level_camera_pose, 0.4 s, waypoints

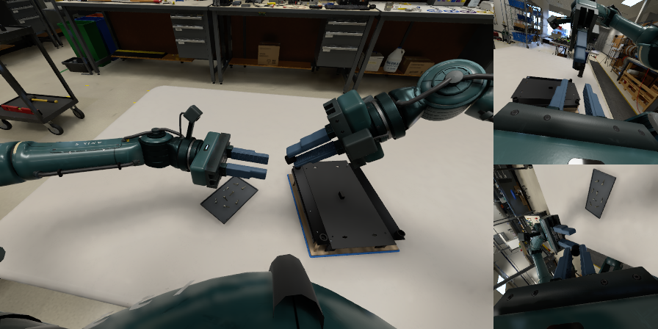R 90 244 267, -80 60 7, 59 80 -10, 16. L 28 278 275, 98 5 -17, -17 -1 -99, 30. Base. Head 10 45. Camera 1256, 0 71 71, 100 0 0
R522561317420560507559580490016 L507570319598505483483499401030 B500500500 E500500

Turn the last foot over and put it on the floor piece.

R537570328433574506574567509009 L508586327590540484482500402010
